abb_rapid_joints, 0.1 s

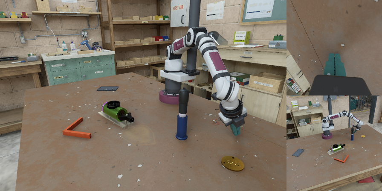R joints -67 67 62 4 87 -40, 75 462 28, -54 -9 -83, 79 -40 -47, 0. Camera 679 774 408, -48 -80 -35, -85 52 -3
MoveAbsJ [-66.8,66.6,61.8,4.0,86.9,-40.4], vmax, fine, tool0;
g_MoveTo 0.2;

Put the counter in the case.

MoveAbsJ [-66.8,66.4,61.6,3.8,87.4,-40.3], vmax, fine, tool0;
g_MoveTo 0.0;
